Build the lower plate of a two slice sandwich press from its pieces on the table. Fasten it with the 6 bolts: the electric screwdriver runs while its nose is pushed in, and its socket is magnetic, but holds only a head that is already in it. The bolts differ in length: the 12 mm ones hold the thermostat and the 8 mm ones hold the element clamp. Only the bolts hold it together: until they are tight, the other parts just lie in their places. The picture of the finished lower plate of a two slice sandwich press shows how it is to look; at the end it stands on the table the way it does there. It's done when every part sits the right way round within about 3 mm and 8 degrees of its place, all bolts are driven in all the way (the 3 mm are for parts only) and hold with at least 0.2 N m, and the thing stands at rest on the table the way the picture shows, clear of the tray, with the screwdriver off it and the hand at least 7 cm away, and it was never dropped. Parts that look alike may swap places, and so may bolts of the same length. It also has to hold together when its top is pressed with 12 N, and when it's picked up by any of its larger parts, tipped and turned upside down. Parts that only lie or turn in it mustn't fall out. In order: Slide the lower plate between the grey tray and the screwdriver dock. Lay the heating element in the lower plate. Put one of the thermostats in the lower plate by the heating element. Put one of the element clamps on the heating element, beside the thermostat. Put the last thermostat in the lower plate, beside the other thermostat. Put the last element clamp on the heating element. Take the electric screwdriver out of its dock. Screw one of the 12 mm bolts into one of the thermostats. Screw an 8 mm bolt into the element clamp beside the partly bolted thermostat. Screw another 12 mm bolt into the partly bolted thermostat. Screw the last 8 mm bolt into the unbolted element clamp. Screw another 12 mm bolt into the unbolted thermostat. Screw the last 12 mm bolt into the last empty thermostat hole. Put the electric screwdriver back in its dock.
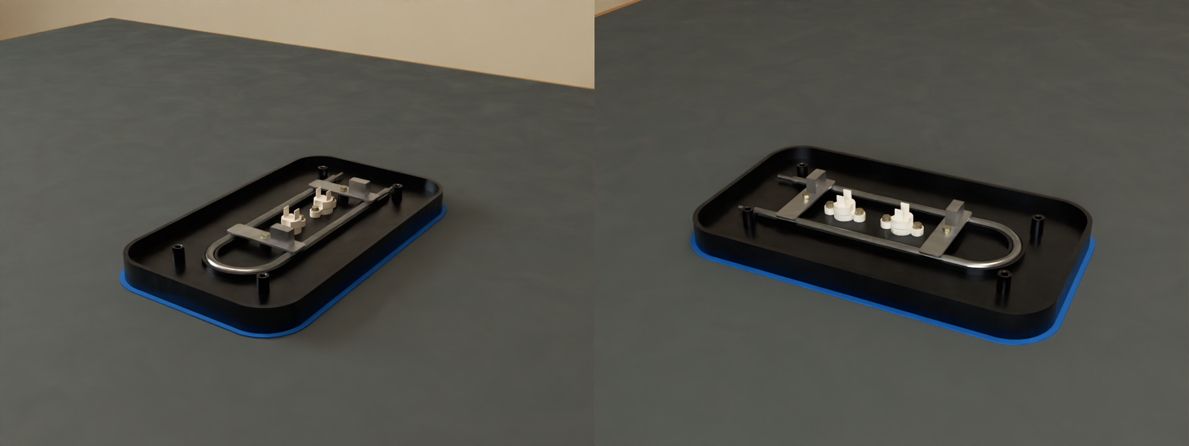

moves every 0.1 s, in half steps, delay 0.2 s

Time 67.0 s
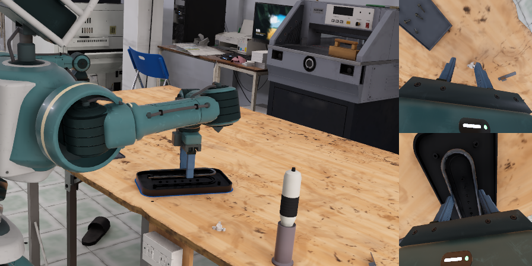C516 R499639618500600499528499404060e516570546 L402633708501600499406501535044e341578664

L494524508
L502518501
L500512500
L501506498
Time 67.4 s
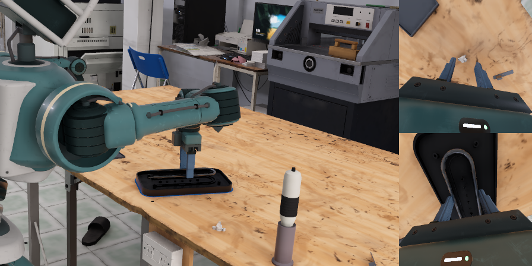C516 R499639618500600499528499404060e516570546 L398638714500600499405501530044e342579665

hold
hold
hold
hold
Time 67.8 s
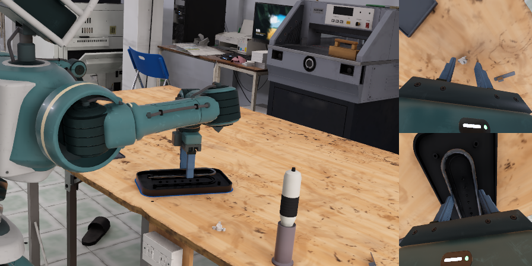C516 R499638618500600499528499404060e516570546 L398640714500600500405500530044e342580665

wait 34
R498504499
R498508499
R498512499
R499512497
R499512497503500499500
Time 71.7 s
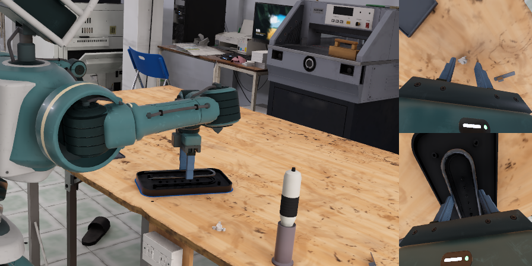C516 R499640618500600499528499404060e516570546 L398640714500600500405500530044e342580665

R499512497
R499510497
R499506497
R500504500
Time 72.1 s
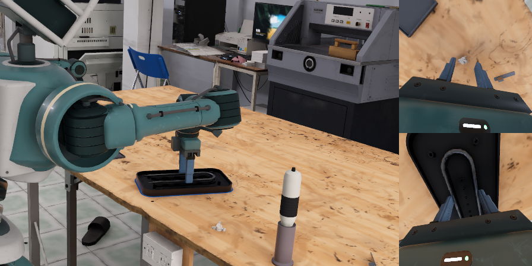C516 R499642617500600500528500404060e516572545 L398640714500600500405500530044e342580665

R500504500
R499506502
R499506502
R500500500
